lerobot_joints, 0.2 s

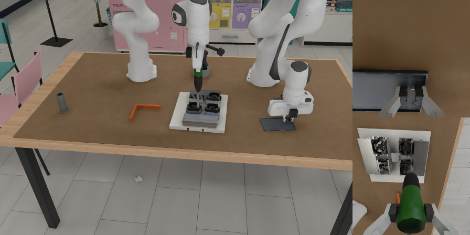R joints 5 6 38 118 -4 57 -46, 483 18 299, 0 2 -100, 100 0 0, 37. L joints -32 22 13 151 -36 9 26, 451 444 18, 0 0 -100, -19 98 0, 11. Camera 1746 107 939, -80 -12 -59, -13 99 -3
{"right_j1.pos": 4.6, "right_j2.pos": 5.9, "right_j3.pos": 37.9, "right_j4.pos": 117.9, "right_j5.pos": -3.7, "right_j6.pos": 56.7, "right_j7.pos": -45.7, "right_grip.pos": 46, "left_j1.pos": -32.3, "left_j2.pos": 22.5, "left_j3.pos": 12.6, "left_j4.pos": 151.0, "left_j5.pos": -35.5, "left_j6.pos": 8.7, "left_j7.pos": 25.6, "left_grip.pos": 14}

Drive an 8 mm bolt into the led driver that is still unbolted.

{"right_j1.pos": 4.6, "right_j2.pos": 5.8, "right_j3.pos": 37.9, "right_j4.pos": 118.0, "right_j5.pos": -3.8, "right_j6.pos": 56.5, "right_j7.pos": -45.6, "right_grip.pos": 0, "left_j1.pos": -32.9, "left_j2.pos": 22.5, "left_j3.pos": 13.1, "left_j4.pos": 151.0, "left_j5.pos": -35.1, "left_j6.pos": 8.8, "left_j7.pos": 25.1, "left_grip.pos": 9}
